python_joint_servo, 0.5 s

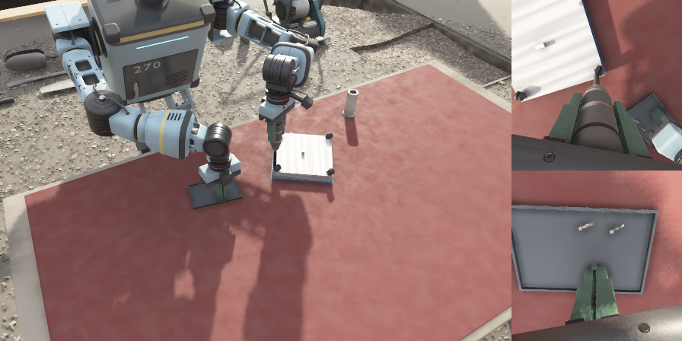R joints 112 4 -93 60 -96 83 -128, 594 -8 15, 0 0 -100, -8 100 0, 2. L joints 110 29 -64 84 77 -109 75, 583 181 167, 1 0 -100, 42 -91 0, 36. Torso joints 353. Base. Camera 1362 -310 909, -63 34 -70, 47 88 1
right.servo_j([1.947, 0.068, -1.626, 1.043, -1.674, 1.442, -2.231])
right.gripper.move(0.002)
left.servo_j([1.915, 0.500, -1.109, 1.466, 1.343, -1.909, 1.314])
left.gripper.move(0.036)
torso.move(0.353)
base.move(0.000, 0.000, 0.000)

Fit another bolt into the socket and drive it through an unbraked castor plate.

right.servo_j([1.946, 0.068, -1.626, 1.044, -1.675, 1.440, -2.231])
right.gripper.move(0.000)
left.servo_j([1.929, 0.494, -1.101, 1.456, 1.352, -1.927, 1.319])
left.gripper.move(0.001)
